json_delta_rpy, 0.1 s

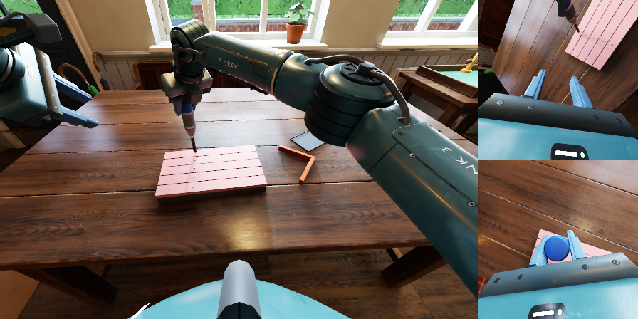R 617 155 196, 40 31 -86, 61 -79 0, 34. L 451 298 278, 63 -11 -76, -74 -38 -56, 48. Base. Head 0 42. Camera 112 0 452, 74 0 -67, 0 -100 0

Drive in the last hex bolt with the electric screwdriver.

{"right": {"position": {"x": 0.2, "y": 0.8, "z": -0.3}, "grip": 0.19}}
